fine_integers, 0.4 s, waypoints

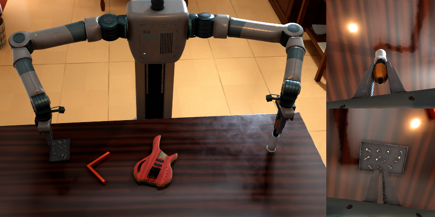R 464 -547 70, 0 0 -100, 100 4 0, 10. L 519 563 153, 0 0 -100, -100 0 0, 28. Base. Camera 1805 -134 1547, -72 7 -69, 8 100 3
46439,-54664,7032,-21775,-22619,-43,1028,51917,56326,15313,-22209,22205,23,2826,0,0,0

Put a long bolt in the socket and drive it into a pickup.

45660,-54258,6895,-22943,-21460,731,1028,51933,56280,15313,-22212,22216,-64,0,-3,-8,-3
